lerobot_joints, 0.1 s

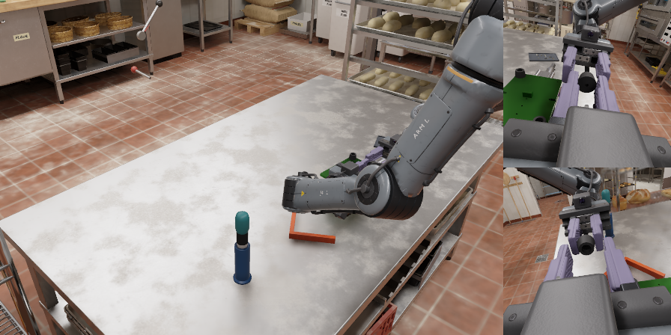R joints 13 22 -34 61 -70 35 -16, 360 -23 973, 0 100 0, 100 0 0, 42. L joints 12 17 -25 58 -78 27 -21, 359 13 973, 0 -100 0, -100 0 0, 23. Torso joints 632. Base. Camera -176 953 1616, 62 -58 -53, -68 -74 1
{"right_j1.pos": 13.2, "right_j2.pos": 21.7, "right_j3.pos": -33.9, "right_j4.pos": 61.0, "right_j5.pos": -70.3, "right_j6.pos": 35.2, "right_j7.pos": -16.2, "right_grip.pos": 45, "left_j1.pos": 11.6, "left_j2.pos": 16.5, "left_j3.pos": -24.7, "left_j4.pos": 57.9, "left_j5.pos": -77.7, "left_j6.pos": 27.0, "left_j7.pos": -21.2, "left_grip.pos": 25, "t1.pos": 632.3, "forward.pos": 0.0, "left.pos": 0.0, "turn_left.pos": 0.0}

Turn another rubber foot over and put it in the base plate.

{"right_j1.pos": 12.9, "right_j2.pos": 21.0, "right_j3.pos": -33.9, "right_j4.pos": 61.4, "right_j5.pos": -69.7, "right_j6.pos": 34.4, "right_j7.pos": -15.8, "right_grip.pos": 45, "left_j1.pos": 11.5, "left_j2.pos": 16.5, "left_j3.pos": -24.7, "left_j4.pos": 57.9, "left_j5.pos": -77.7, "left_j6.pos": 27.0, "left_j7.pos": -21.2, "left_grip.pos": 1, "t1.pos": 632.3, "forward.pos": 0.0, "left.pos": 0.0, "turn_left.pos": 0.0}
